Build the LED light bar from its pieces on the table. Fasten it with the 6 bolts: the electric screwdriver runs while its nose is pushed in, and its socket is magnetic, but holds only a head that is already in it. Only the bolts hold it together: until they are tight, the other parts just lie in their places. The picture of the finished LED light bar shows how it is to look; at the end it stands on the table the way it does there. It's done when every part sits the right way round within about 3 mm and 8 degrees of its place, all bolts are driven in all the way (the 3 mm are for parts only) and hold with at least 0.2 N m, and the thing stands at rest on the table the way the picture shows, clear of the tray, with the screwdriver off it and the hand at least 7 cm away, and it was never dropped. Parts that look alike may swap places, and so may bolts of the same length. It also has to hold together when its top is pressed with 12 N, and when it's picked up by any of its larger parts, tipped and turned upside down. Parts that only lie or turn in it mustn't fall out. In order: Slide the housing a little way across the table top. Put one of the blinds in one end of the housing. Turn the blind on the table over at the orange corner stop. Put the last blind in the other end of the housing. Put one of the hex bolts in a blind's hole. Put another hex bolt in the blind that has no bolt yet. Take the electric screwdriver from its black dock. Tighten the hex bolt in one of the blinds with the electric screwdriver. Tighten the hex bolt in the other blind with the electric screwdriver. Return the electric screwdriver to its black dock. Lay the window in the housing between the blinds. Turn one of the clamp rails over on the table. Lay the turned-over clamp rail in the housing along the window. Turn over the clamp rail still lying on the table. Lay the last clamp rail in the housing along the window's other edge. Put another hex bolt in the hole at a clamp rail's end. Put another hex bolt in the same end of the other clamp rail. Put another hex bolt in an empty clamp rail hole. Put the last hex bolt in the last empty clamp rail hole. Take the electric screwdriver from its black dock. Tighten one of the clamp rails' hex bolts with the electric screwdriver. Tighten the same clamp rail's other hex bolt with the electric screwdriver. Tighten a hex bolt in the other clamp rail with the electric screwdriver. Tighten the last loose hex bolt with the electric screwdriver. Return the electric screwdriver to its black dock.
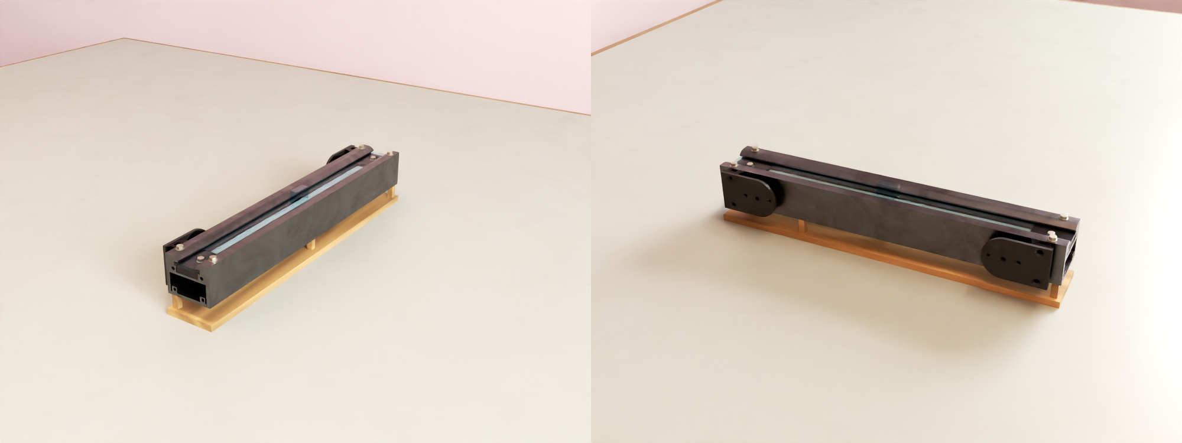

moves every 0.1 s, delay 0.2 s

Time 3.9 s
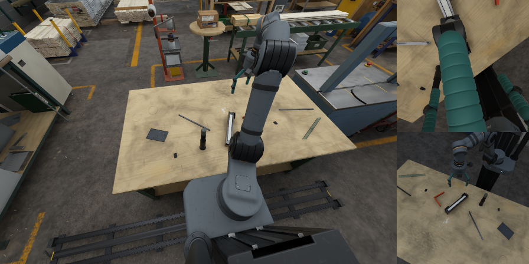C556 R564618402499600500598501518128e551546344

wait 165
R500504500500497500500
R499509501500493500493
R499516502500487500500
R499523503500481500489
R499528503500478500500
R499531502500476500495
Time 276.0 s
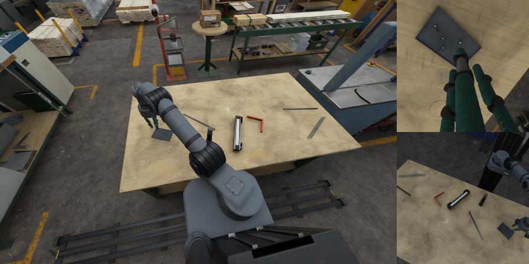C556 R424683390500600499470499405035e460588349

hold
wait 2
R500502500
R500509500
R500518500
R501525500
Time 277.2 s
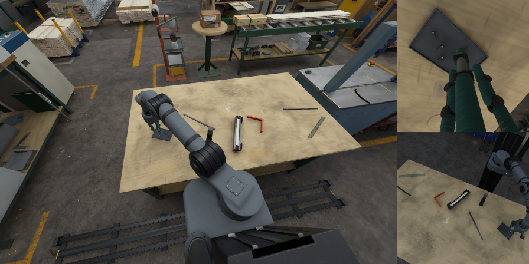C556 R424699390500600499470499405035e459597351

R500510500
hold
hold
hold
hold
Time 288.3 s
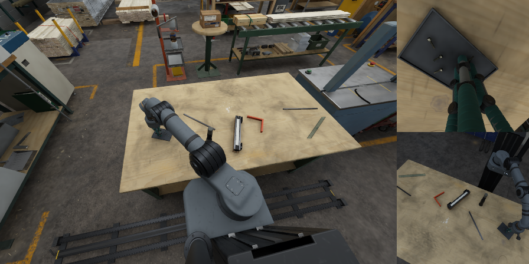C556 R425710390500600499471499404009e459609352

R503468502501498501500
R508460504502495503500
R516466509504489509500
R524477514507483513500e529451503
R527488516509482514500
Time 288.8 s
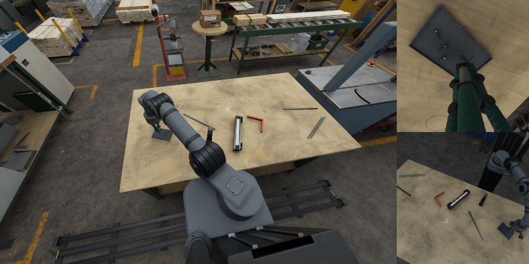C556 R426698391497600501474500403009e461594351

R525493515510482513500
R524496515510485510500
R521498513508488508500
R518499509507489507500
R518498509508489507500
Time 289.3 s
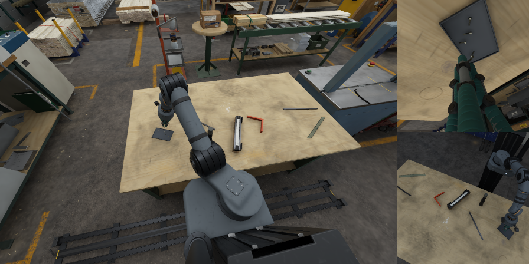C556 R439690399472595514503515401009e478576355

R518497510510488508500
R518497511511488508500e524505504
R520497513512487508500
R525496516515486509500
R526494518518485511500
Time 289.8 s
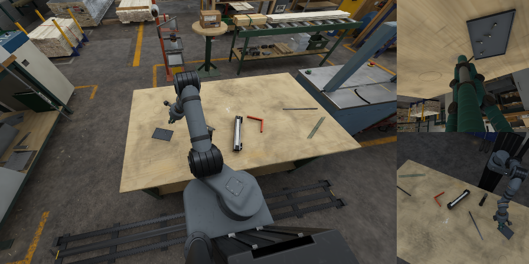C556 R449689405455587521520533408009e490575358

R528494517520484510500
R529494517521485510500
R529495517521487510500
R530495517522488509500
R531495515522488508500
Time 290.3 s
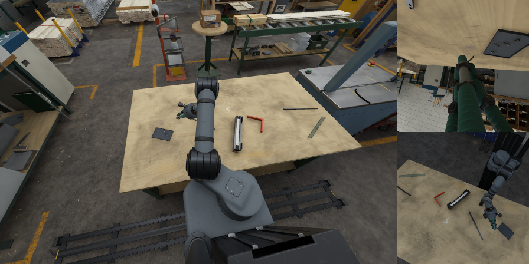C556 R463685414433567532533565432009e510584361

R536495512523490508500
R542494506523491509500
R547494497520493508500
R548496485515496505500
R545498475509498503500
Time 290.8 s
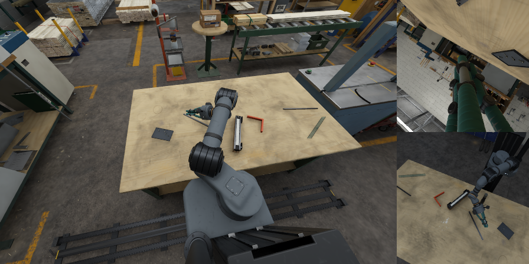C556 R482682422417540540530591473009e533601365

R542499469
R541501466
R540500464
R540499463
R540500465500498500500
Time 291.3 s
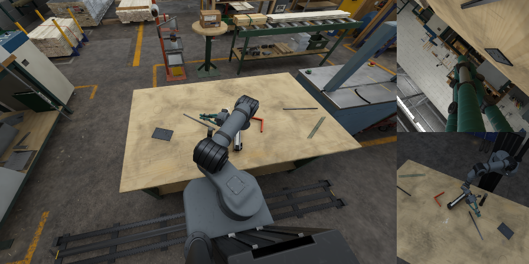C556 R507681409415529543526596488009e556606358

R541501467e534502478
R541502466
R541501465
R539500466
R539500466
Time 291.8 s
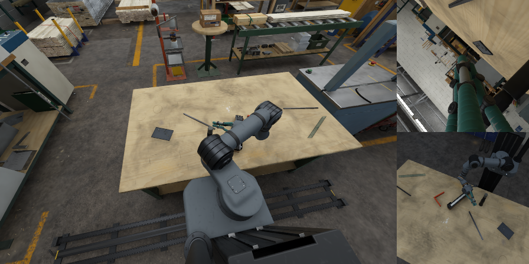C556 R530679390414529543526596489009e575604345

R539500465
R540500465
R542501467
R540504469
R535510471
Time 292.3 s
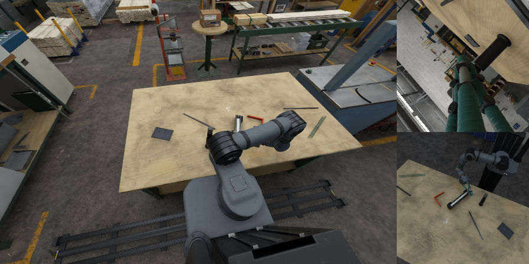C556 R552679371414529543526596489009e593604332

R527516476
R514519487
R504517497
R499510501
hold
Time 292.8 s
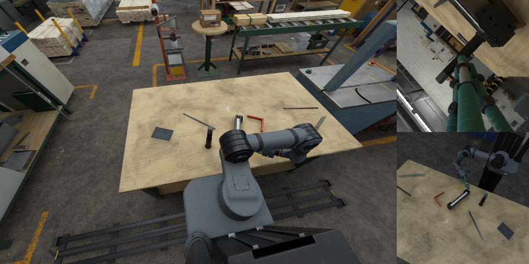C556 R568685358414528542526596489009e606611322

hold
hold
R500500500
hold
hold
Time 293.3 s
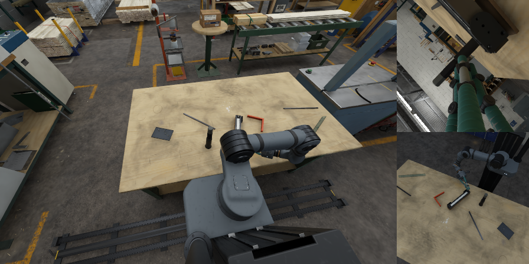C556 R568687358414529542526596489009e606613322

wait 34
R500501500
R500505500
R500508499
R500510499
R501509500
R500505500
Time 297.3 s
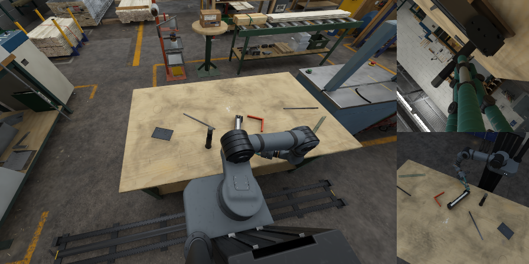C556 R568690358414529542526596489009e607615322

hold
hold
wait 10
R500501500
R500502500
R500503500
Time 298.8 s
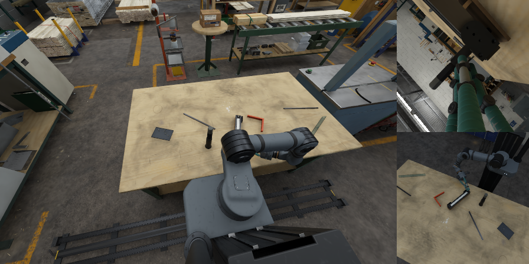C556 R568692358414529542526596489009e607617322

R500503500
R500503500
hold
R500501500
R501501500
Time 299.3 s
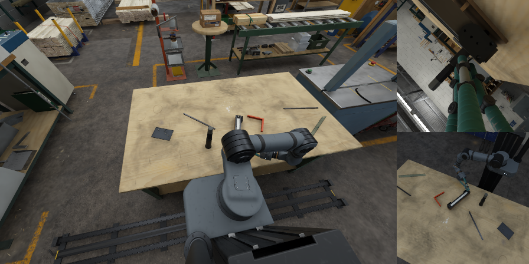C556 R568693358414529542526596489009e607618322

hold
R500501500
hold
hold
hold
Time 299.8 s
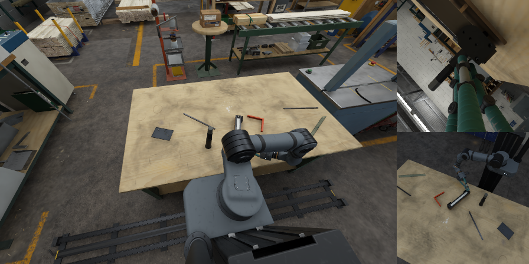C556 R568694358414529542526596489009e607619322

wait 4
R500501500
hold
R500501500
R500501500
R500502500
hold
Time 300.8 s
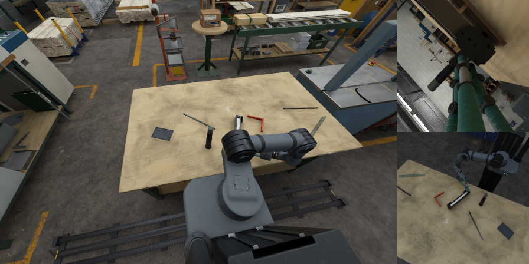C556 R568694358414529542526596489009e607619322

R500501500
R500501500
hold
R500501500
hold
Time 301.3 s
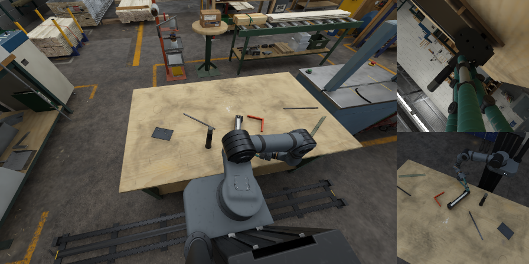C556 R568695358414529542526596489009e607620322

hold
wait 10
R500500499500500500505
hold
R500499500
R500499500
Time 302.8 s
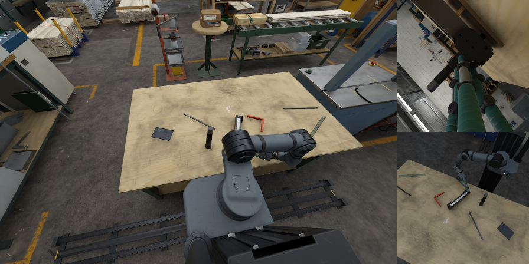C556 R568695358414529542526596489013e607620322

hold
hold
hold
hold
hold
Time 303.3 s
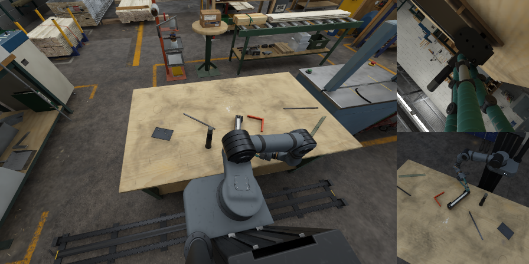C556 R568695358414529542526596489014e607620322

hold
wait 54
R503498499
R507495497
R509488495
R509479496
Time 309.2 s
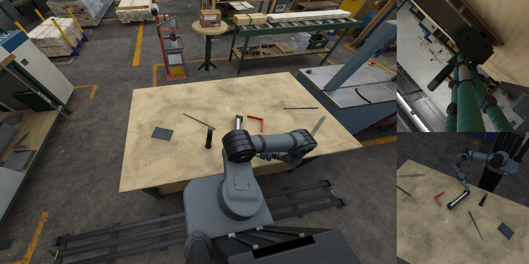C556 R569694357414529542526596488014e608620322

R505468499500500497500
R499459504500499493500
R491459511499497487500
R484468519499495480500
R479475523499494477500
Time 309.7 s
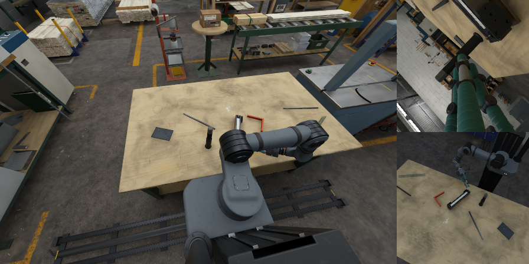C556 R571678357417536541535593488014e605604321

R478476525499493476500
R479476524498492476500e431450512
R480476524497492476500
R480476523496492476500
R478476523496491476500
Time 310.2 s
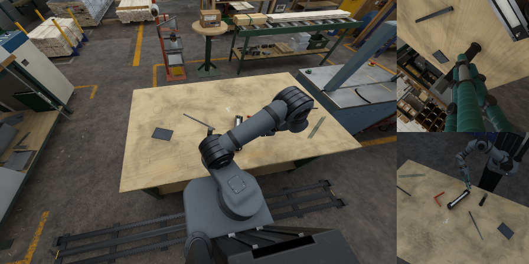C556 R560666370437571530573568492014e573573329

R478476524495490477500
R479476524494489477503
R479476522494489477500
R475476517493489478514e451490502
R469477506493490481500
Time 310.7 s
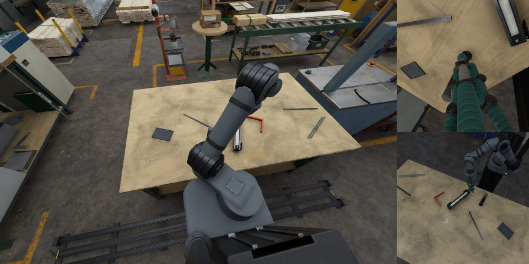C556 R548653382471595513596529504018e540555332

R462480493493492484518
R459487480495495489500
R461496468497498495520
R465501463
R469505464499499500507
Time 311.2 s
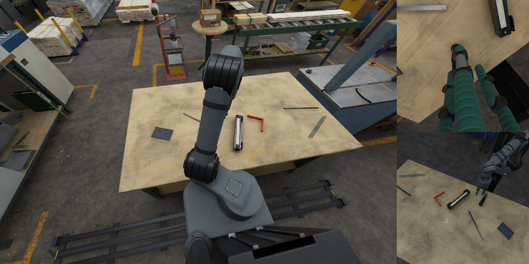C556 R529641379499600501599501517045e515547327

R477510474
R487514487
R496512496
R500506499
hold
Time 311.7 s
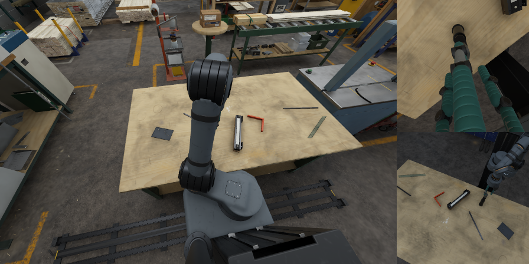C556 R517646366500600500599500517056e506543315

hold
hold
hold
hold
hold
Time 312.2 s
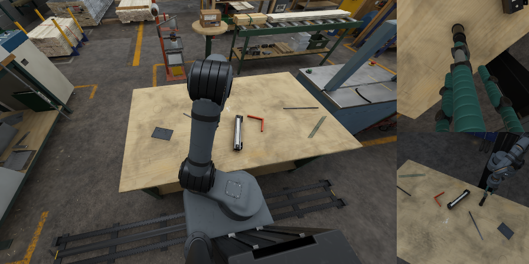C556 R517646365499600499598501517056e506544315

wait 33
R497500500
R491499499
R484499497
R477499495
R472499494
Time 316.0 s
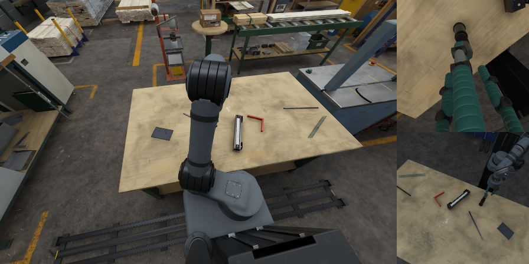C556 R514646365499600499598501517056e505544315

R470499494
R470500495
R471500495
R471500495500500500503
R471500494
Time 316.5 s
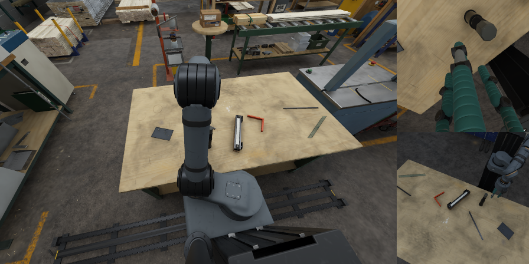C556 R501646362500600499598500517056e499543311

R470500494
R469500494
R470501494500500501503
R470501494500500501496
R472500495
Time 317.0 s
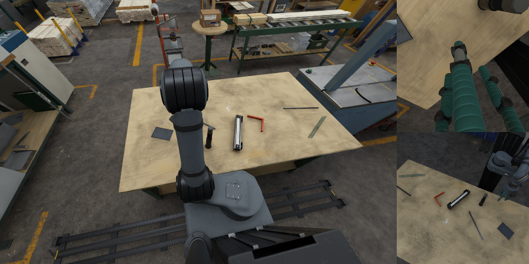C556 R483646359500600499599500517060e492544308

R477500496e489505495
R485500497
R493500498
hold
hold
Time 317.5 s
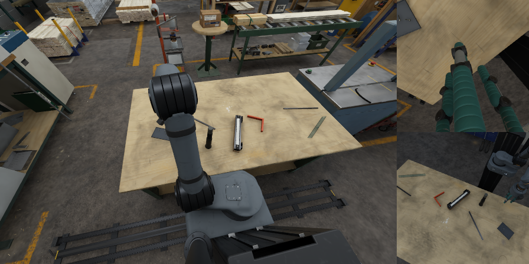C556 R471647356500600499599500517055e486546307

hold
hold
hold
B500494500
B500482500
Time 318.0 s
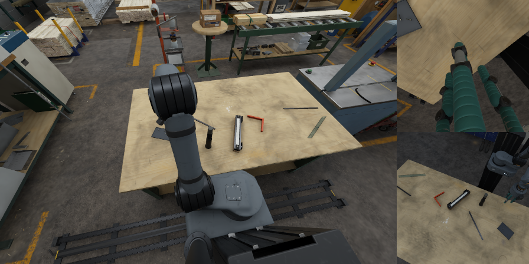C556 R471647356500600499599500517055e486546306

B500467500
B500455500
B500446500
B500442500
B500441500
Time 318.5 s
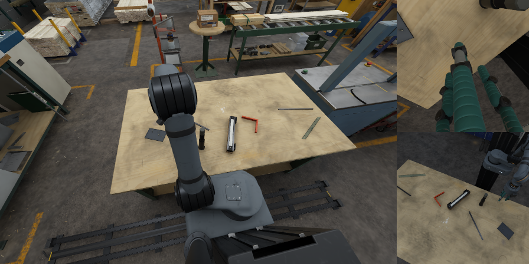C556 R471647356500600499599500517055e483546306

B500445500
B500452500
B500465500
B500478500
hold
